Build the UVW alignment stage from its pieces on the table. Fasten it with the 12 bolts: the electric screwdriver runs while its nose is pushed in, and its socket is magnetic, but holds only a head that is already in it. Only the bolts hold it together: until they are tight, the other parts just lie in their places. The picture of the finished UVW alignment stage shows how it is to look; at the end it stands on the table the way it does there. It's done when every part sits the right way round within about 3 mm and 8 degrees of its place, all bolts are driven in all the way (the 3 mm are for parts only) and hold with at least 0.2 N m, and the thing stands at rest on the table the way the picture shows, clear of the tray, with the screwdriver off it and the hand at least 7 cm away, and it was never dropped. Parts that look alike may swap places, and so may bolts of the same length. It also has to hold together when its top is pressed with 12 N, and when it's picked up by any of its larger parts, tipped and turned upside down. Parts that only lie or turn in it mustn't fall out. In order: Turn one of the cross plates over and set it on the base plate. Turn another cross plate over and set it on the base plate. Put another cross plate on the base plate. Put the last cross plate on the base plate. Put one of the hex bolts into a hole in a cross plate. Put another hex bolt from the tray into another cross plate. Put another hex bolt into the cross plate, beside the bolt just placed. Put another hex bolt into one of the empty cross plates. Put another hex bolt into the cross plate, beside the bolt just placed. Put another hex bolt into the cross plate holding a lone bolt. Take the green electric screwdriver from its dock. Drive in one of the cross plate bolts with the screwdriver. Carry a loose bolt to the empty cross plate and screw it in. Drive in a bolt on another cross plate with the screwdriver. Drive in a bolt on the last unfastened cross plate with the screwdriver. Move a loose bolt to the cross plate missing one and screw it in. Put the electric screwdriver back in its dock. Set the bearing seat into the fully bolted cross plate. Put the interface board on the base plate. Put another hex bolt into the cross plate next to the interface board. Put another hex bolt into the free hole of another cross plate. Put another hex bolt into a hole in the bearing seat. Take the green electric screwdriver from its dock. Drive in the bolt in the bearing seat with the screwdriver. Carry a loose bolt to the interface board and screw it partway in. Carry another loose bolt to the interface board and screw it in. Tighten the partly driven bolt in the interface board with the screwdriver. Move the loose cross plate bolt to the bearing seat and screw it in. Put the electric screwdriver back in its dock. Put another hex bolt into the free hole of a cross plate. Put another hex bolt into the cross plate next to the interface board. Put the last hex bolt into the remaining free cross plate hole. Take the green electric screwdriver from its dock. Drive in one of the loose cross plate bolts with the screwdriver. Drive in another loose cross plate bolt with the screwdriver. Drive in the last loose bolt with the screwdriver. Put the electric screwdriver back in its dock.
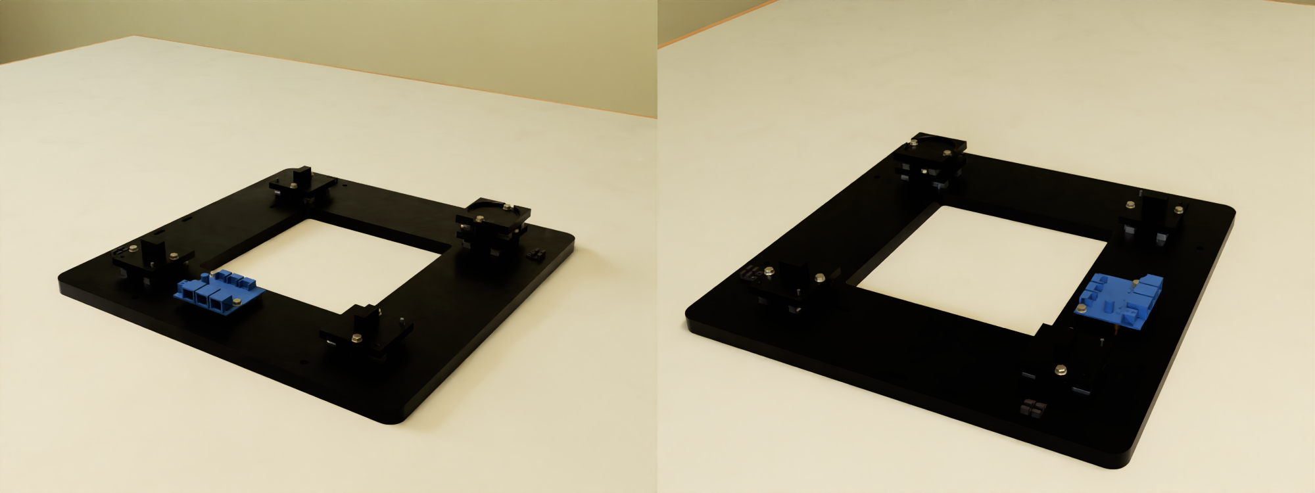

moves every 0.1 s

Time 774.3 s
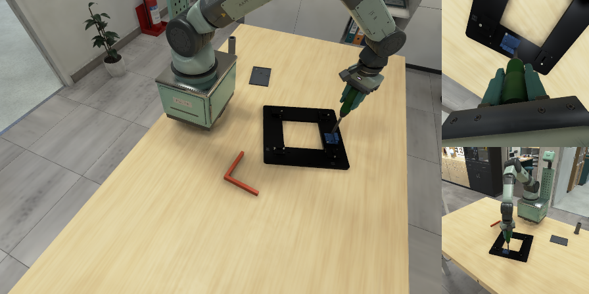C552 R609640405500600500446500584033e543534402

hold
hold
hold
hold
R499500500
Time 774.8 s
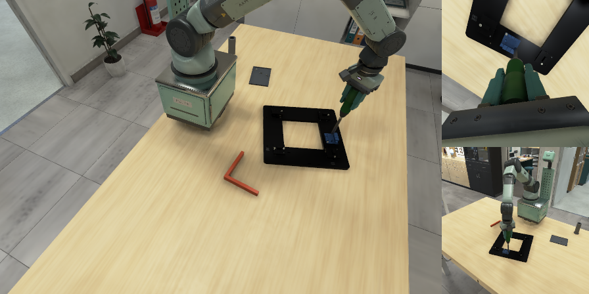C552 R609640405500600500446500584033e543534402

R499501500
R499502500
R500504500
R500505500
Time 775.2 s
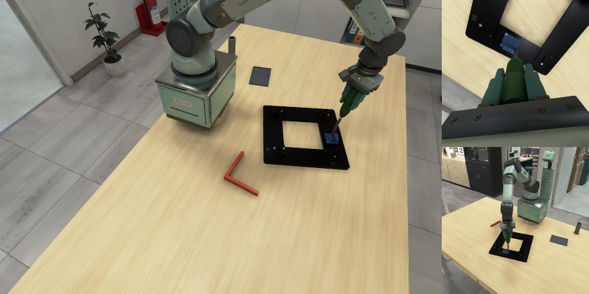C552 R609640405500600500446500584033e543534402

R500506500
hold
R499505500
hold
